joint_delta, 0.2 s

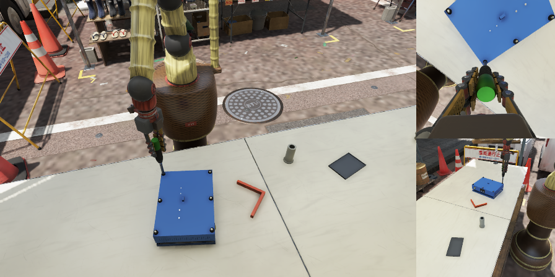R joints 20 13 24 104 0 39 -66, 512 -173 245, 1 -1 -100, 73 -69 1, 30. Torso joints 276. Base. Camera 1221 -98 961, -70 13 -70, 22 98 -4

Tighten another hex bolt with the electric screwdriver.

R498495488490499528503470
